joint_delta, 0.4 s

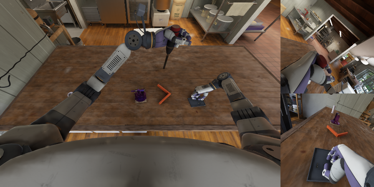R joints 36 44 -26 44 88 -99 -92, 467 -439 7, -31 8 -95, 17 98 3, 4, tips 17 33 106, 18 61 108, 6 44 75, -10 40 66, -21 39 59. L joints 55 8 -46 94 91 -40 55, 494 -192 460, -52 -85 0, -85 52 -3, 9, tips 16 -16 126, 20 -37 117, 6 -43 77, -10 -39 76, -22 -36 73. Torso joints 719. Base. Head 0 58. Camera 119 0 656, 53 0 -85, 0 -100 0

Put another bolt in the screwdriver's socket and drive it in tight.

R498500507485505507500499t501501500i500500500m500500500r500500499l500500499 L503501499501498499503498t501498500i500500500m500499496r500498490l501497485 B500500500 E501500
